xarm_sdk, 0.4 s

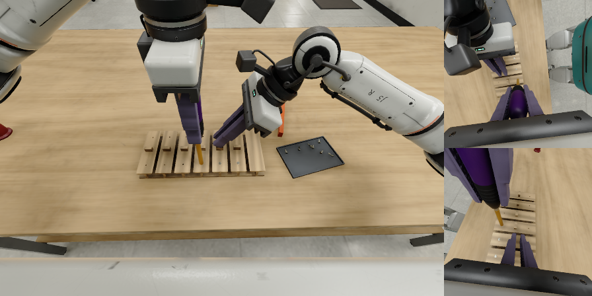R 419 6 57, 0 57 -82, 100 0 0, 11. L 363 49 159, 1 1 -100, -100 0 -1, 31. Base. Camera 142 0 410, 58 0 -82, 0 -100 0
right.set_servo_cartesian([418.6, 5.5, 56.8, -179.9, -34.4, 89.7])
right.set_gripper_position(75)
left.set_servo_cartesian([362.9, 49.0, 159.1, -179.4, 0.5, -90.0])
left.set_gripper_position(207)
base.move(0.0, 0.0, 0.0)

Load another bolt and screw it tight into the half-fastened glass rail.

right.set_servo_cartesian([418.5, 5.4, 54.9, -179.8, -34.3, 89.7])
left.set_servo_cartesian([362.9, 49.0, 160.1, -179.5, 0.4, -90.0])
left.set_gripper_position(0)
base.move(-0.2, 0.0, 0.0)
